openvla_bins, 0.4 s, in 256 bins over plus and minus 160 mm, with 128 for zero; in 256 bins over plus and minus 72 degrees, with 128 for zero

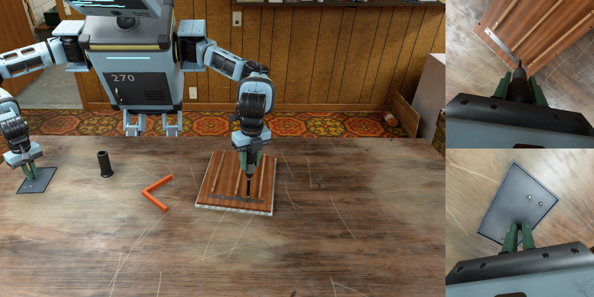R -715 102 1296, 1 83 56, -63 44 -64, 11. L 86 49 1098, 0 82 57, 91 -23 33, 36. Base. Camera 1587, 0 -83 -56

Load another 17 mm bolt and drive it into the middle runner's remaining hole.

128 128 128 128 128 128 25 128 131 129 128 128 128 0 128 128 128
